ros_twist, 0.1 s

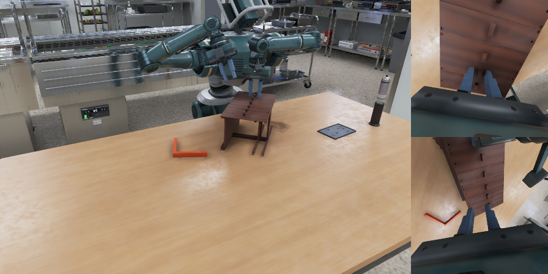R 388 -267 274, 42 15 -89, 62 67 40, 26. L 360 -119 170, 1 -1 -100, -71 -70 0, 26. Base. Camera 1421 -913 621, -79 41 -45, 46 89 0

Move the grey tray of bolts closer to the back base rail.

right_twist: {linear: {x: 0.000, y: 0.000, z: 0.000}, angular: {x: 0.00, y: 0.00, z: 0.00}}
right_gripper: {position: 0.026}
left_twist: {linear: {x: 0.000, y: 0.000, z: 0.070}, angular: {x: 0.00, y: 0.00, z: 0.00}}
left_gripper: {position: 0.026}
cmd_vel: {linear: {x: 0.000, y: 0.000}, angular: {z: 0.00}}
